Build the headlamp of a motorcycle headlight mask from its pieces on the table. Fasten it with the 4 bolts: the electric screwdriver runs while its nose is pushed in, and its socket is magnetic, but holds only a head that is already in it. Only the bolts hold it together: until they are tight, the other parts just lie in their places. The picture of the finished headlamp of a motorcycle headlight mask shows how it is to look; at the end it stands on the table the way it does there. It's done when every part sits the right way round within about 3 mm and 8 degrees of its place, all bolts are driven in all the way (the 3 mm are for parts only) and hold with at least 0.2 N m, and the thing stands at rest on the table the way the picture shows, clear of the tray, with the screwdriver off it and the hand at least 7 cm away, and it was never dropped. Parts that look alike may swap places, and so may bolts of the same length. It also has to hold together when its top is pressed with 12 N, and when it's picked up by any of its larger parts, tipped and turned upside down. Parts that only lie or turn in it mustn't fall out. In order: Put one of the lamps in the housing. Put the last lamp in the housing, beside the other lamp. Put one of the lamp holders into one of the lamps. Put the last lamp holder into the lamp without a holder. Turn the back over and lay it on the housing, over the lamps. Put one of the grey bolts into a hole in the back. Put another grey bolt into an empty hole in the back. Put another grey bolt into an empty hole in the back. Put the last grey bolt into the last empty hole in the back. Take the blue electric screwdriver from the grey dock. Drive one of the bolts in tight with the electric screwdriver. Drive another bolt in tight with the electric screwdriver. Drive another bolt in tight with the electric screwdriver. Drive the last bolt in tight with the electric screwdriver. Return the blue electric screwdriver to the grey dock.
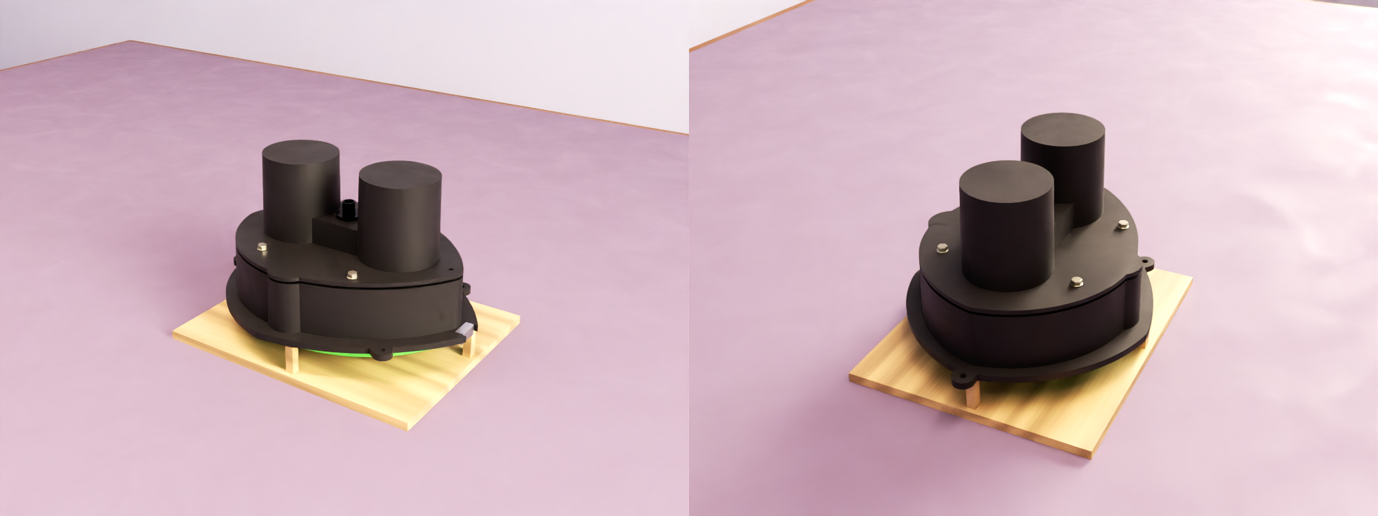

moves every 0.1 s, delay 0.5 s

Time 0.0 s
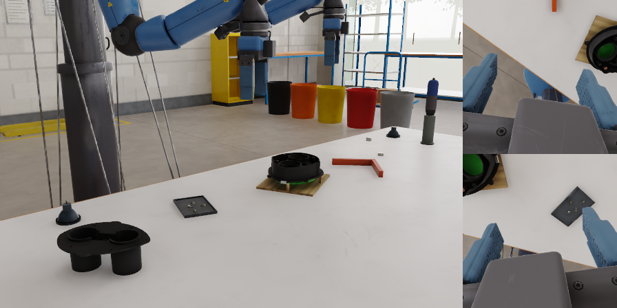C515 R516536505500600502465502406094e442501526 L580524596499600500465500406094e506486619

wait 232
B501502498
B502509491
B505520480
B509531469
B512541460
B515549452
B517555445
B519559441
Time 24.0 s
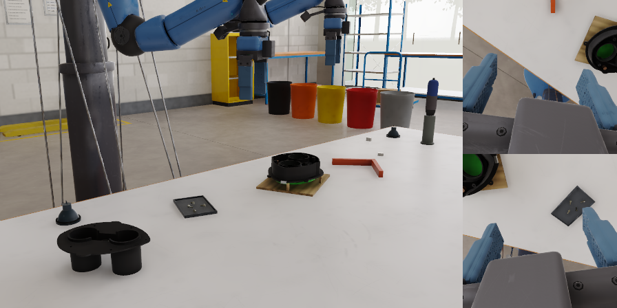C515 R515536505500600502463502407094e442501527 L581523594499600501463500407094e508486619

B520561438
B520560438
B519558440
B517555444
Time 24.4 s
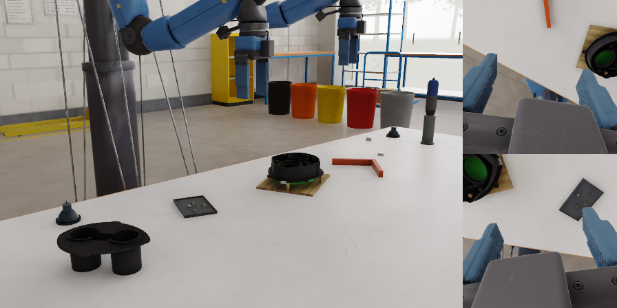C515 R515536509500600502451502413094e446501539 L593524589499600500451500413094e521486622

B515550449
B513542458
B510532467
B506522477
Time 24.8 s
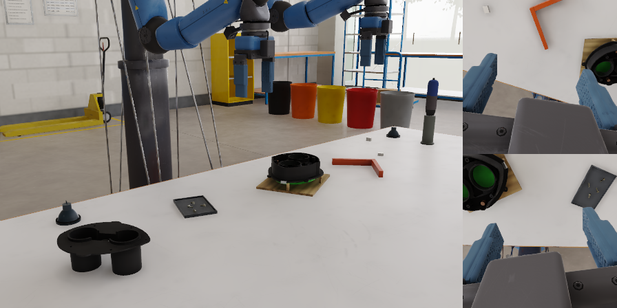C515 R517536513501600502436502423094e453501556 L608524577499600501436500423094e543486623

B503511488
hold
hold
hold
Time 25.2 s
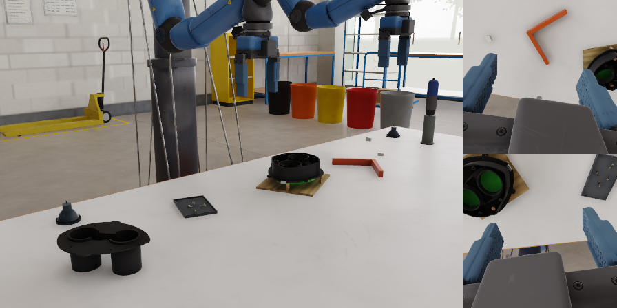C515 R519536516501600502425502434094e462501568 L618524567499600501425500434094e561486621

hold
hold
hold
hold
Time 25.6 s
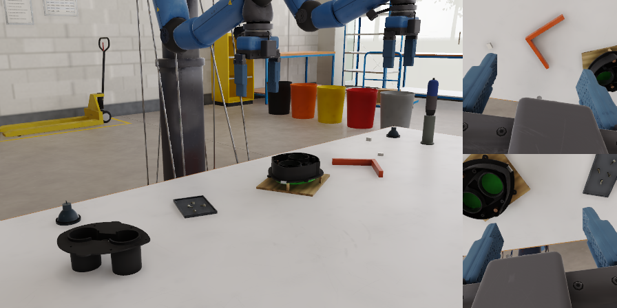C515 R518536516501600502423502436094e465501571 L619524563499600501423500436094e566486619

hold
hold
L499499500
hold
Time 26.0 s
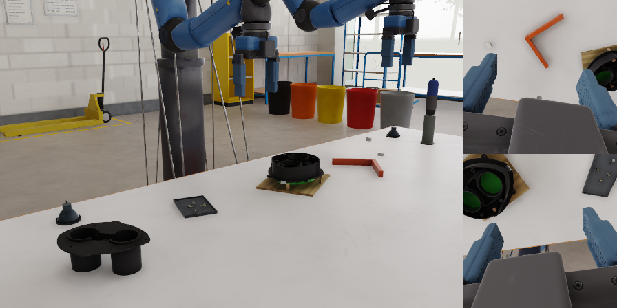C515 R518536516501600502423502436094e465501571 L619524564499600501423500436094e566486619

L501501501
R501504501e500505500 L501505500e500505500
R500512500e500512500 L500512500e500512500
R499519500e500520500 L499518500e500520500
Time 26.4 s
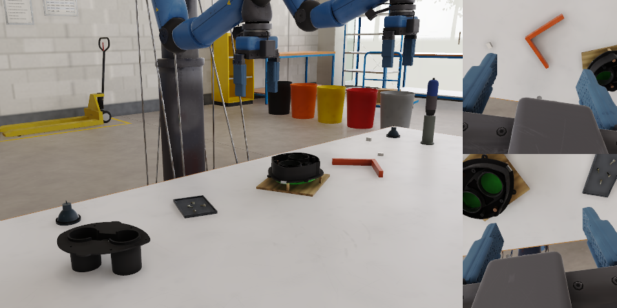C515 R518536516501600502423502436094e465501571 L619524563499600501423500436094e566486620

R499523500e500525500 L499523500e500525500
R500527500e500529500 L500528500e500529500
R500531500e501533499 L500531500e501533499
R500532501e501537499 L500531500e501536499
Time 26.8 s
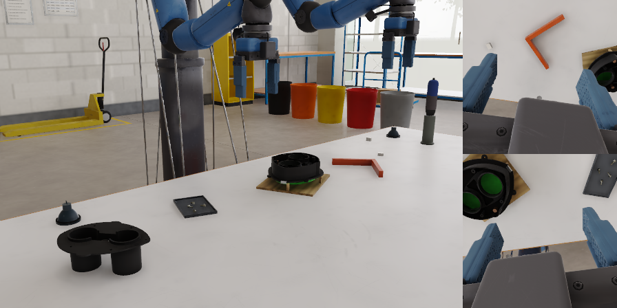C515 R518538516501600502423502436094e465501571 L619526564499600501423500436094e566487620

R500530500e502540498 L500530500e502539498
R500527500e502541497 L500527500e503539497
R499523500e503540497 L500522500e503538497
R499517500e503536497 L500517500e504533496
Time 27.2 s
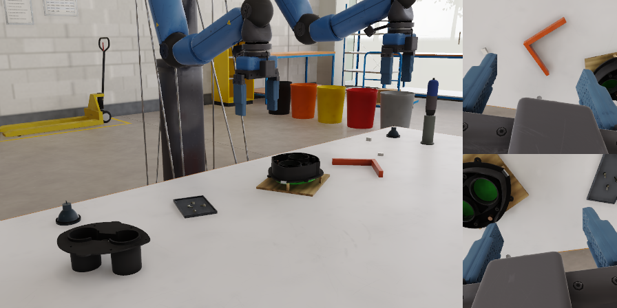C515 R518549516501600502423502436094e465510571 L619537564499600501423500436094e566496620

R500510500e503529497 L500510500e504526496
Re503519497 Le503517497
hold
hold
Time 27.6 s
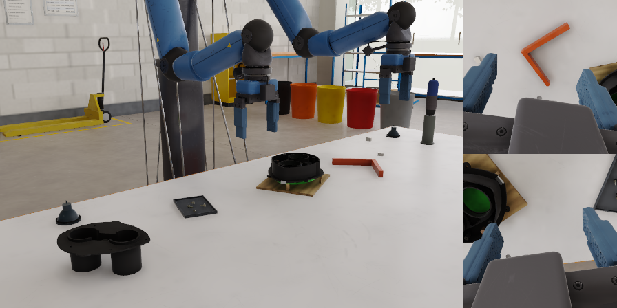C515 R518562516501600502423502436094e464521572 L619550564500600500423500436094e565507620

hold
hold
hold
hold
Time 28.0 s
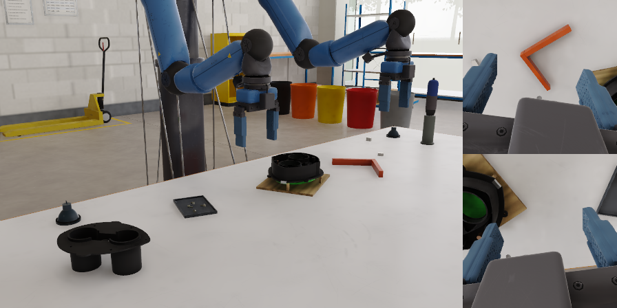C515 R518566516501600502423502436094e465530571 L619554564499600501423500436094e566516620

R498500500500500500460
R492501498500501500460
R484501495499503500460
R472502491497505500500
R462504488496507499500
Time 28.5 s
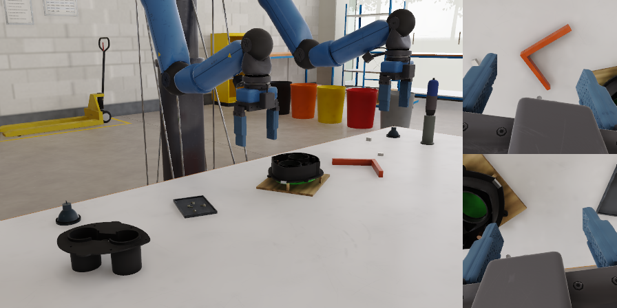C515 R518566516501600502423502436094e465530571 L619554564499600501423500436094e566516619

R456504486495510499500
R452504485495513500500
R452505486494515500500
R453506487493516499466
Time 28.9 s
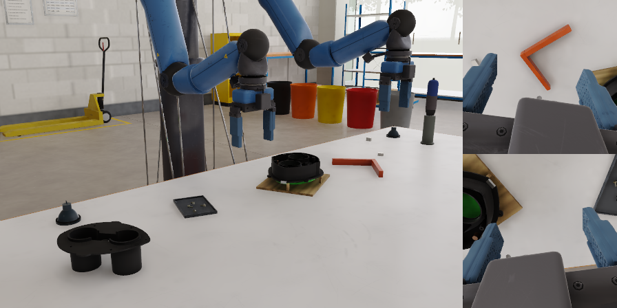C515 R514566515501600501422502438094e463531572 L619554564499600501423500436094e566516620

R454505487492517499500
R454504486492518500500
R453504484492518499500
R452504483491518499500
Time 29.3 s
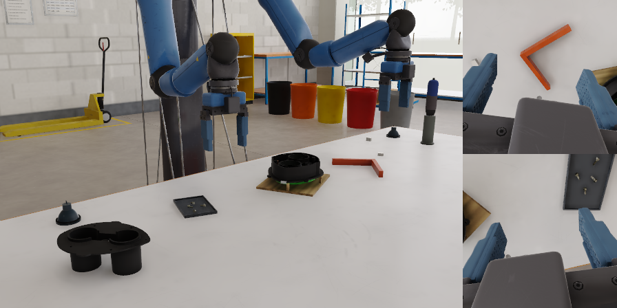C515 R496568509502600495413499450078e454533577 L619554564499600501423500436094e566516619

R449504482491519500500
R448503483492518500500
R449503485492517499500
R451503486492516499500 L500500500
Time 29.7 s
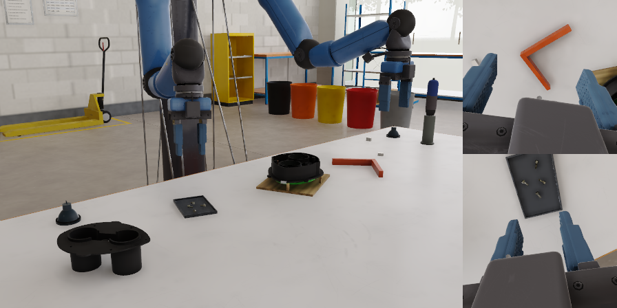C515 R475570503501599483403497474044e448534585 L619554564499600501423500436094e566516619

R451503485493515500500
R450504485494514500500
R451505485495512500500
R455506486496509500500
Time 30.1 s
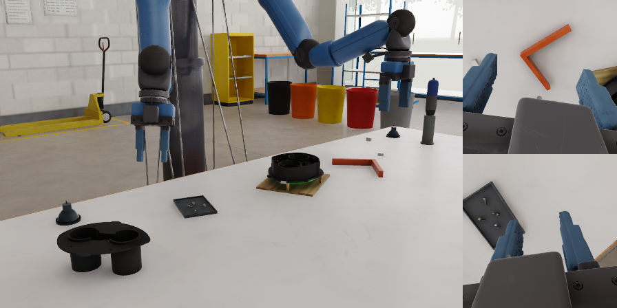C515 R453572495497596472400497502044e446535589 L619554564499600501423500436094e566516620

R464508488497505500500
R475510489499503500500
R486510491
R494509494
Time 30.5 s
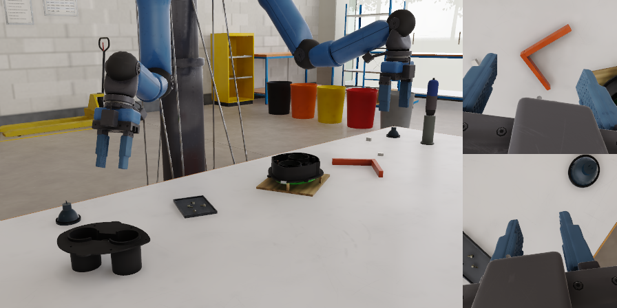C515 R432574489491593463403500525044e446535589 L619554564499600501423500436094e566516619

R498505497
hold
hold
hold
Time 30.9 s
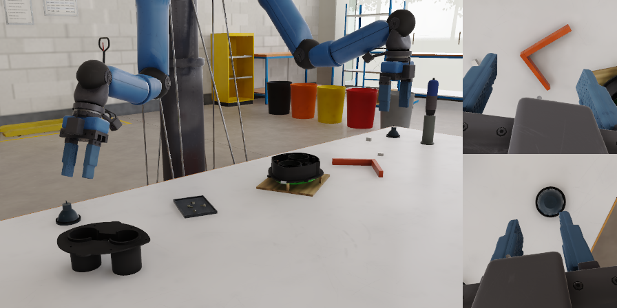C515 R415577483488591461406502534044e444534583 L619554564499600501423500436094e566516619

hold
hold
hold
hold
hold
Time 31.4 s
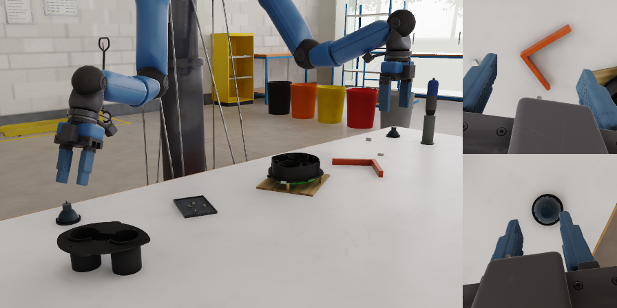C515 R414580481488591461406502534044e443534581 L619554564499600501423500436094e566516619

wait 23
R500500500500500500490
R499503500500499500500
R497507500499497500500
R495514501499494500500
R493521501500492500500
R493522499500494500500
R495518496
R497512495500499500500
R499507496
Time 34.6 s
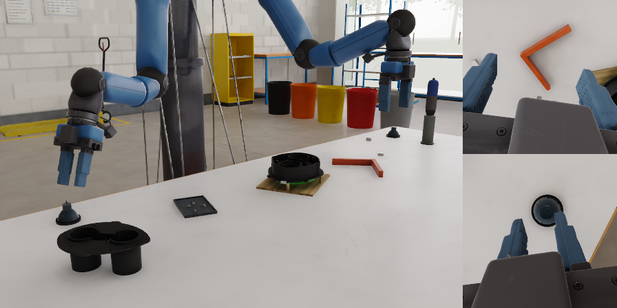C515 R413581481488591460405502532034e443534582 L619554564499600501423500436094e566516619

hold
R500500500
R500500501500500500466
hold
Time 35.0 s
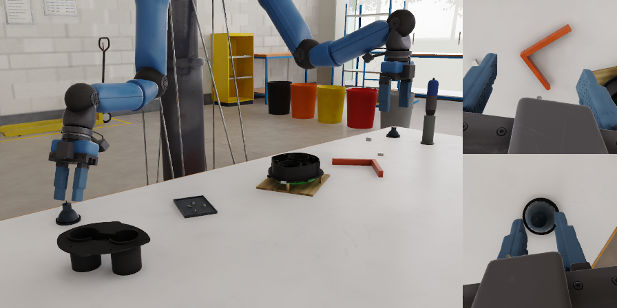C515 R411590481492591459403502525034e442534581 L619554564499600501423500436094e566516619

R500500500
hold
hold
hold
hold
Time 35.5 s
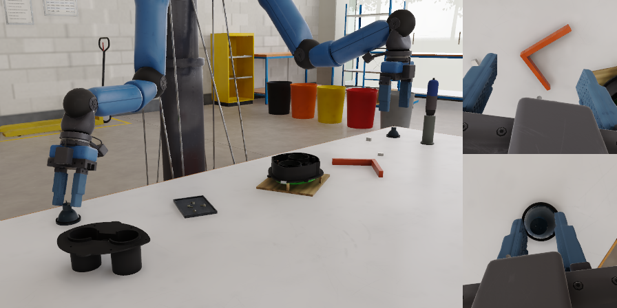C515 R410592479492591459403502524034e442534579 L619554564499600501423500436094e566516619

hold
hold
hold
hold
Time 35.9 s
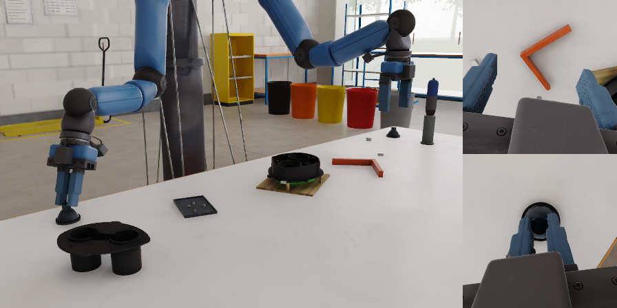C515 R410592479492591459403502524019e442534579 L619554564499600501423500436094e566516619

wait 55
R500497500
R501491500
R505482501
R513473505
R525474511500499500500
R539482516500497500500
R546490519500495500500
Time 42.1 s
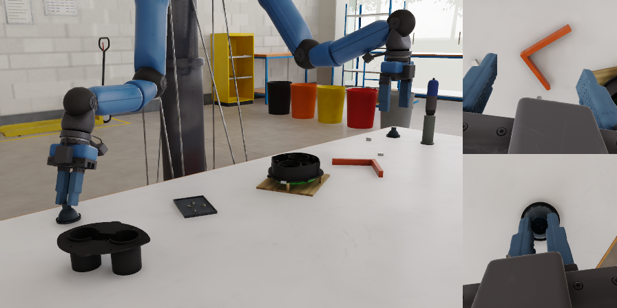C515 R410591479492591459403502524018e442534580 L619554564499600501423500436094e566516619

R547494520500495500500
R548495520500494500500
R548495519501493500500
R547496519501493500500
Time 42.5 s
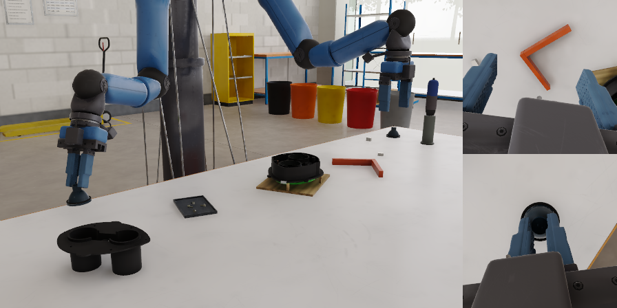C515 R419581483492591459403502523018e444534583 L619554563499600501423500436094e566516619

R546497520500492500500
R547497520500492500500
R548496519501492500500
R548496519501491500500
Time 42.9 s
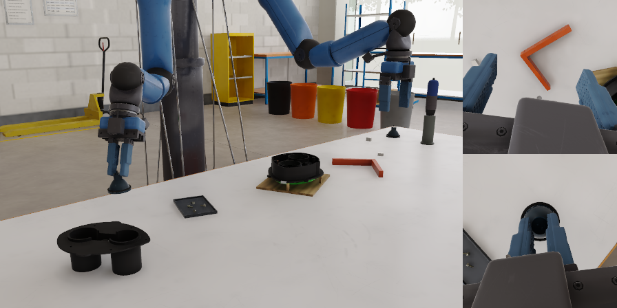C515 R440578492495591459401501515018e446535595 L619554564499600501423500436094e566516619

R546496519500491499500
R546496519501491499500
R546497520501491500500
R547496520501491500500
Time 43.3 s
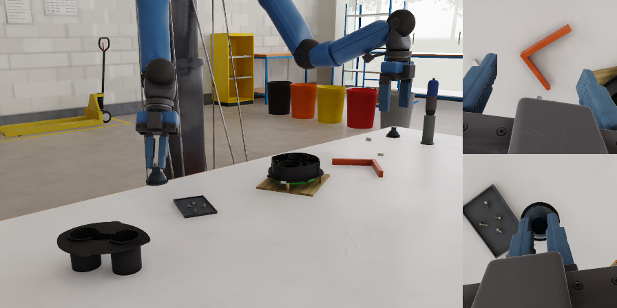C515 R460577501498591459400500504018e444534602 L619554564499600501423500436094e566516619

R547495520501491500500
R548495520501491500500
R548496519500492500500
R548496519500492500500
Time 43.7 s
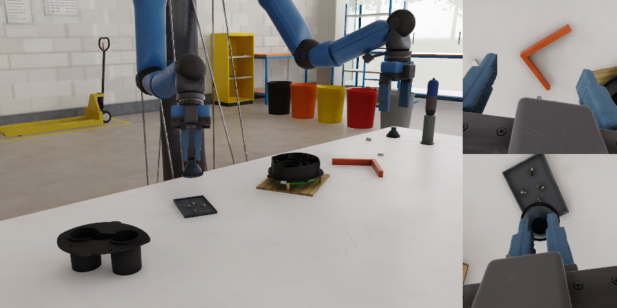C515 R480575509503591460400499490018e440534602 L619554564499600501423500436094e566516619

R547496520501492500500
R547496519501493500500
R547495518501494500500
R545495518501495500500
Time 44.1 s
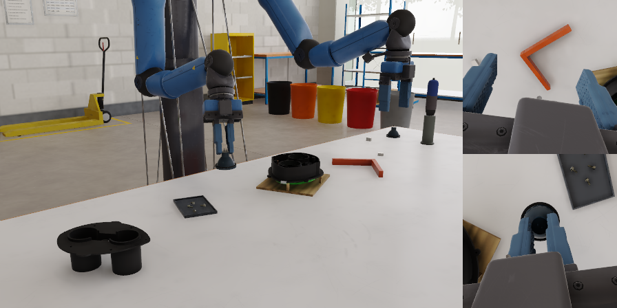C515 R501573518507592461403498478018e440534597 L619554564499600501423500436094e566516619

R541496517501496500500
R532498513
R523501510500499499500
R514505507500499499500
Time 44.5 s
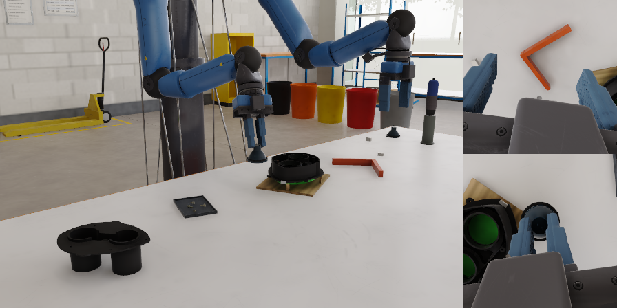C515 R521571527510592462405497467018e447535590 L619554564499600501423500436094e566516619

R508507504
R504507502
hold
hold
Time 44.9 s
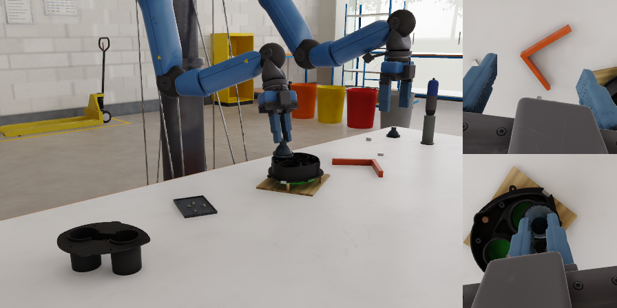C515 R537570533512592463407497463018e458534586 L619554564499600501423500436094e566516619

hold
hold
hold
hold
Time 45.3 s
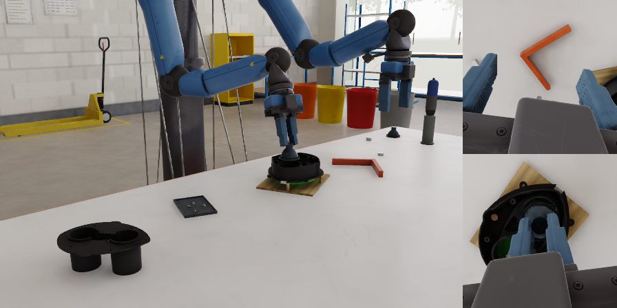C515 R541573535512592463407497463018e460533585 L619554564499600501423500436094e566516619

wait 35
R500500500500502499500
R501501499501503498500
R502502499501503497500
R502502499501503496500
R501503499501502494500
R501504498502501493500
R500504499
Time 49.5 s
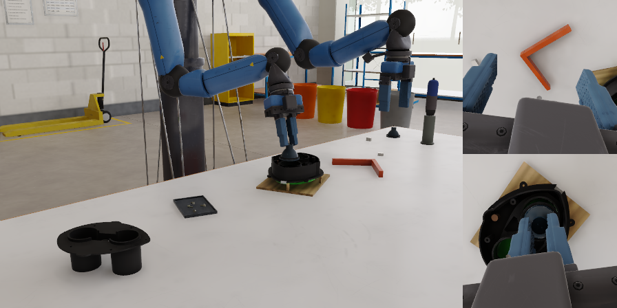C515 R541573535513592463407498464018e460533585 L619554564499600501423500436094e566516619

R499503499500500498500
R499502500
R499501500500500500500
R498500500
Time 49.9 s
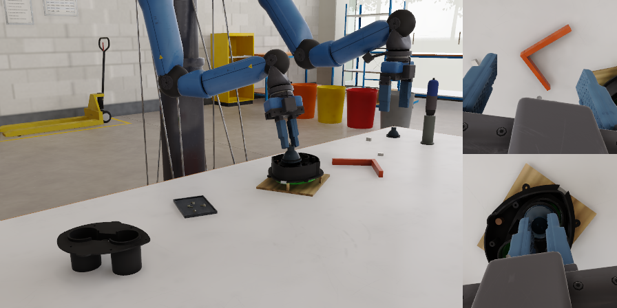C515 R541574534517592464405505468018e459534585 L619554564499600501423500436094e566516619

R497500500
R497500500
hold
R499500500500500501500
